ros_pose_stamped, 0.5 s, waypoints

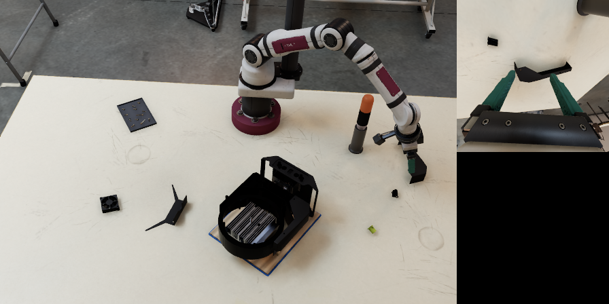R 219 474 82, -23 28 -93, -97 -11 21, 75. Camera 1338 30 1267, -68 -6 -73, -9 100 0
pose: {position: {x: 0.2193, y: 0.4741, z: 0.0816}, orientation: {x: -0.723, y: 0.666, z: 0.183, w: 0.024}}
gripper: {position: 0.0755}

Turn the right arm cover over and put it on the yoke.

pose: {position: {x: 0.2220, y: 0.4738, z: 0.0786}, orientation: {x: -0.937, y: 0.341, z: 0.025, w: 0.067}}
